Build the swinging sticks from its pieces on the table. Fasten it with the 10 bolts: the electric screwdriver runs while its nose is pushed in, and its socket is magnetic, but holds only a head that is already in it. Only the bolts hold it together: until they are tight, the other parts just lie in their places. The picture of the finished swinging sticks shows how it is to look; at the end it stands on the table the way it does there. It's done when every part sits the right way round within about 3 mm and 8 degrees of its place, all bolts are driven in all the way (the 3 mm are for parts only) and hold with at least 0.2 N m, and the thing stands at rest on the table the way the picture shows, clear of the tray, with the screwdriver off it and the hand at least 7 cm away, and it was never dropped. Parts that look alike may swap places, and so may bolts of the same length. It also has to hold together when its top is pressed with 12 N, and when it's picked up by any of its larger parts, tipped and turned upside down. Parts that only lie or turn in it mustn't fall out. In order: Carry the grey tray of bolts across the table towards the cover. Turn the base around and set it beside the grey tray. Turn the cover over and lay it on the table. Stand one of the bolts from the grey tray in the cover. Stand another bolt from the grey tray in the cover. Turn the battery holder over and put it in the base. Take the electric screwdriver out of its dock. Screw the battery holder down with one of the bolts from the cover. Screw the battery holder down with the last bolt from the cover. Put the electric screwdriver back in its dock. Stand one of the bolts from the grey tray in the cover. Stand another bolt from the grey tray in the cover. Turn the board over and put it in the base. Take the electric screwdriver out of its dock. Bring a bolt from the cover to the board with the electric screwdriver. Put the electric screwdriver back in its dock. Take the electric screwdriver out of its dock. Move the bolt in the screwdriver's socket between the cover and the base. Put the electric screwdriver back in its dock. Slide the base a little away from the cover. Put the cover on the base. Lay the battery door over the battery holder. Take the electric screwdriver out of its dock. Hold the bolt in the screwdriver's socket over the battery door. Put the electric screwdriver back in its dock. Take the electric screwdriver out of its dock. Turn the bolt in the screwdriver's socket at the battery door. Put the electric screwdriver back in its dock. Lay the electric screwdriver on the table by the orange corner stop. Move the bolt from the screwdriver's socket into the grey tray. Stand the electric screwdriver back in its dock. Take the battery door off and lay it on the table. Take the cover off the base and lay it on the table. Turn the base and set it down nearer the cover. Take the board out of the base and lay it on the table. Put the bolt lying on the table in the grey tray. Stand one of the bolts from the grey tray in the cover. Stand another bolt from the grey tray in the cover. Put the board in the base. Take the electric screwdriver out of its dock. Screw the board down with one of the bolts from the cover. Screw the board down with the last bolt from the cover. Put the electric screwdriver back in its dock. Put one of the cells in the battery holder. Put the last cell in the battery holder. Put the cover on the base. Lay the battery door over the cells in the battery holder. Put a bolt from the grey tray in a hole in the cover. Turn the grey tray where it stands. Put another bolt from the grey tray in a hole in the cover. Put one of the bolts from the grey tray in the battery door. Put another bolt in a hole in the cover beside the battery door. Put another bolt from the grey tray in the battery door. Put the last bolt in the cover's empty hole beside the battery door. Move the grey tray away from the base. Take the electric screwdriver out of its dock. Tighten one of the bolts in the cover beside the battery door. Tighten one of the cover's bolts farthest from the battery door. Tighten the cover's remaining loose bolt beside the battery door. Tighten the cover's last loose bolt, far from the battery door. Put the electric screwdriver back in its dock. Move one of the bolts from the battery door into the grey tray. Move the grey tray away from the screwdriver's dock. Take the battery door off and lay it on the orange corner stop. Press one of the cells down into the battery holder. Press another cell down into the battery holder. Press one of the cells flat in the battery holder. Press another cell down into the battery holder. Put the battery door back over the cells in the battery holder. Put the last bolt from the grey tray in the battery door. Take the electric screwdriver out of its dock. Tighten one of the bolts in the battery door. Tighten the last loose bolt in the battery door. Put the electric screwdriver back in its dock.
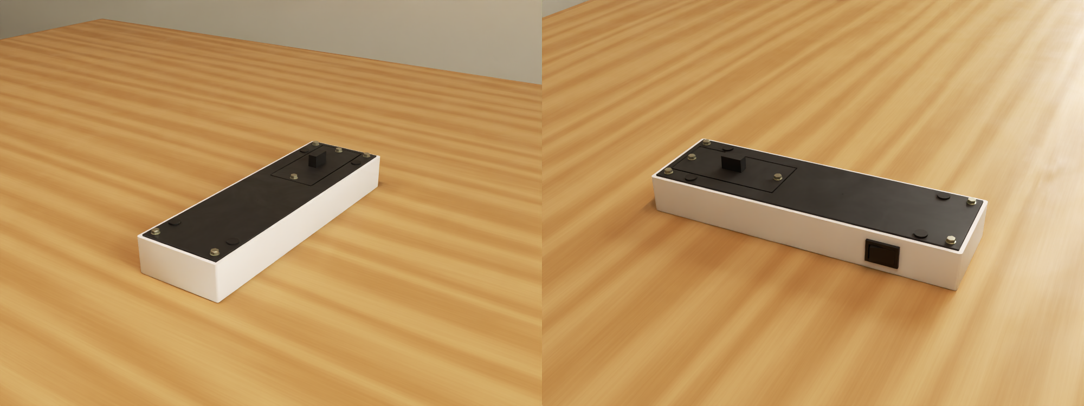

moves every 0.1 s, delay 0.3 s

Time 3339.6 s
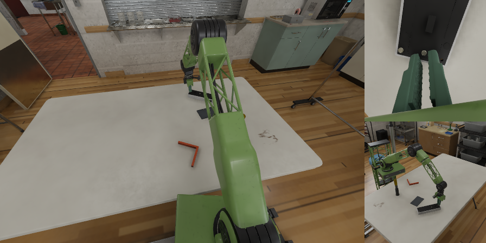C548 R517677499511599502515500401011e524545407 E502548

R518503452497475503507
R518505450497474503500
R517505450497475504512
R517505452497475504500
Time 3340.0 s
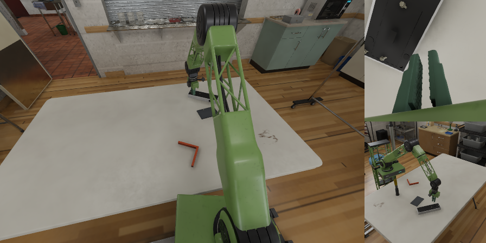C548 R523676482508600502543498410011e528533400 E502548

R516505454498475503500
R515506456498477503500
R513505462498481502500
R509504472499486502500
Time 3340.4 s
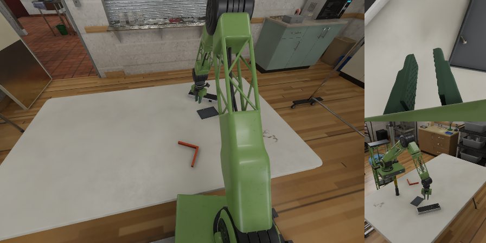C548 R531678460502600501575499434024e535522392 E502548

R505502482499491501500
R504501492499495500500
R501501497
hold
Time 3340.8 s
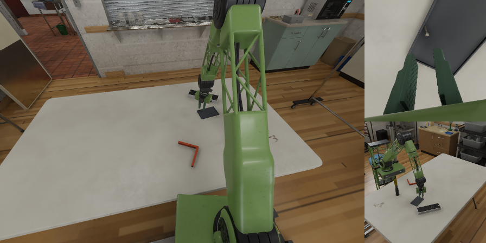C548 R536680445499600500590501456024e540516388 E502548

hold
hold
hold
hold
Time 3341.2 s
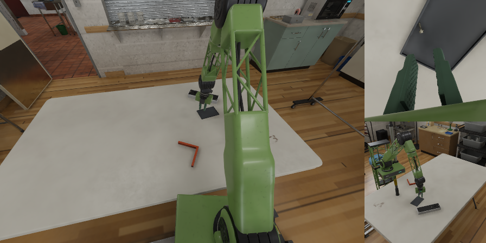C548 R537681444499600499591500458024e540515387 E502548

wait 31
R500500500500500501490
R504501505
R509503513500500500489
R509507515500499500500
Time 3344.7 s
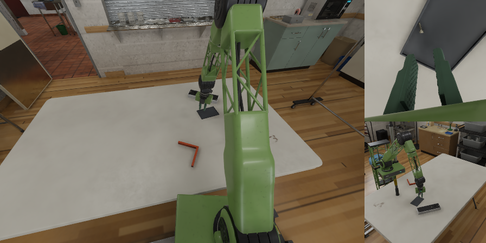C548 R537681444499600499591500458024e540516387 E502548

R506509512
R503511507
R502513503
R501510500
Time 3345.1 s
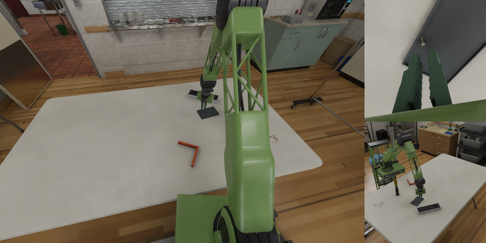C548 R539682448499600499591501459011e543518390 E502548

R500505500
R500502500
hold
hold
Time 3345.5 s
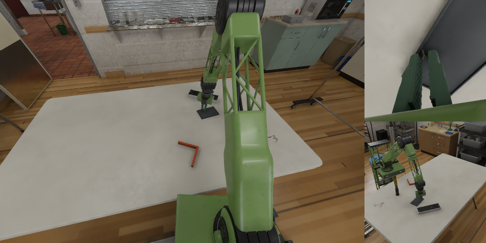C548 R540687450499600499591501459011e543522393 E502548

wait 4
R499500500
R498500501
hold
hold
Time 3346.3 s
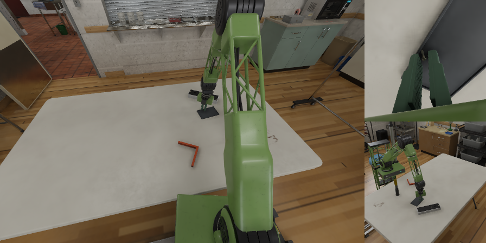C548 R540687450499600499591501459011e543522393 E502548

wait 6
R500501500
R501503500
R501504500
R501504500
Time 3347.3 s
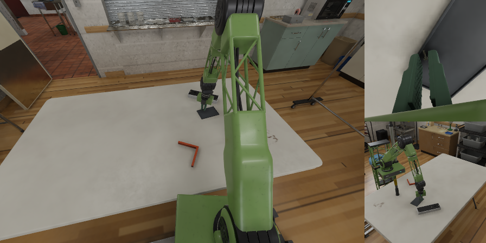C548 R540687450499600499591501459011e543522393 E502548

R501503500
R500504500500500500489
hold
R501503500
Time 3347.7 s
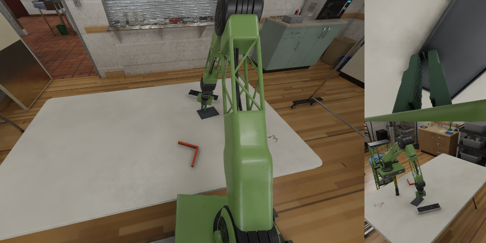C548 R540689451499600499591501459011e543523394 E502548

hold
hold
hold
hold
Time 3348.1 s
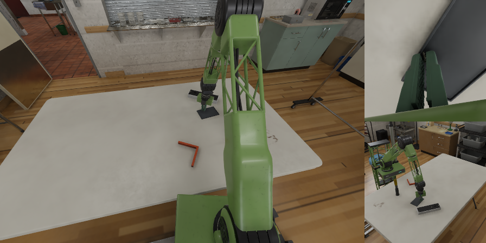C548 R540689451499600500591501459006e543523394 E502548

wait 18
R500496500
R500485500
R501477499500503500500
R504477498500508500500
R508486496500514500500
R511497492500521500500
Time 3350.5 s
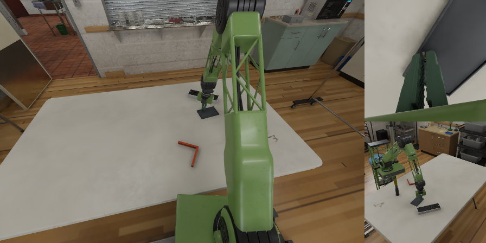C548 R540684450499600499591501458006e543521392 E502548

R513504491500524500500
R512506490500524500500
R510505492500521500500
R508505494500516500500
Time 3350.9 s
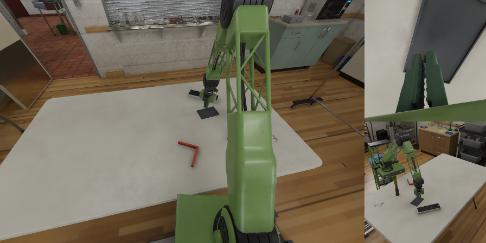C548 R544680448498600500577501436006e546516388 E502548

R505506496500511500500
R502508497500506499500
R500510499
R500511500
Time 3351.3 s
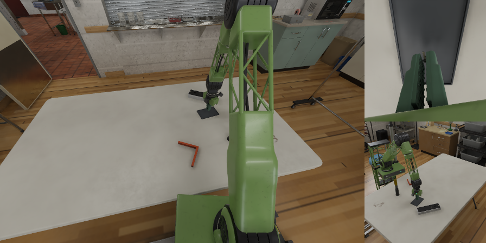C548 R548682445498600500556501417006e549516388 E502548

R501511501
R501507501
R500503500
R500502500
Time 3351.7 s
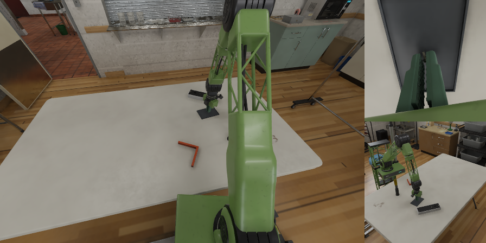C548 R549687444499600500553501415006e549519391 E502548

R500501500
hold
hold
hold
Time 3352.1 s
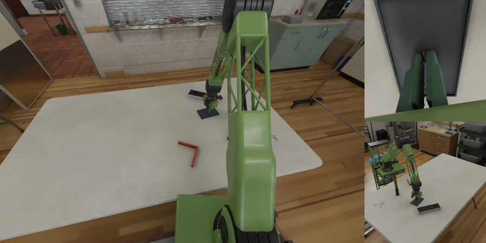C548 R549689444499600500553501415006e549521392 E502548

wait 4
R500500500500500501514
R500500500500500501506
hold
hold
R500495500
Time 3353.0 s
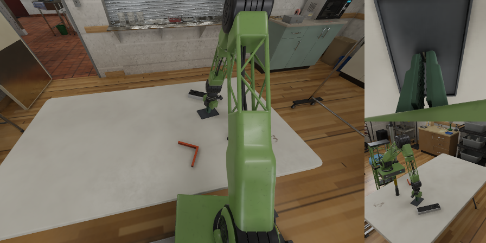C548 R549688444498600500553501415009e549521392 E502548

R501484499
R502479498499495498500
R501485498496486495500
R500494498493480494500
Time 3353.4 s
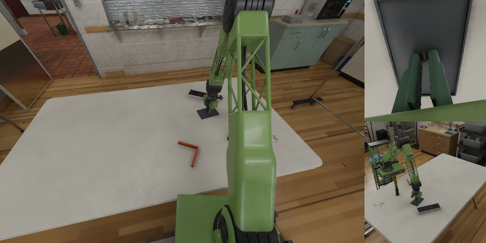C548 R549688444498600500553501415012e549520391 E502548

R501498497491476494500
R502500498490475494505
R501502498489474493500
R501502497489474493500
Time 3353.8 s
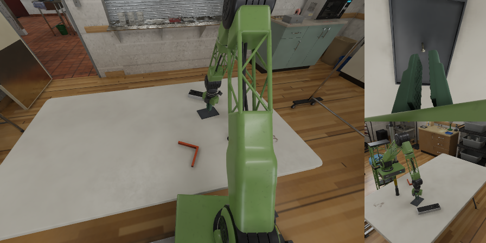C548 R549681443504600495568493427012e547517388 E502548

R502501497489475494497
R502500498489475494500
R502500498489475493500
R502501498489475493500
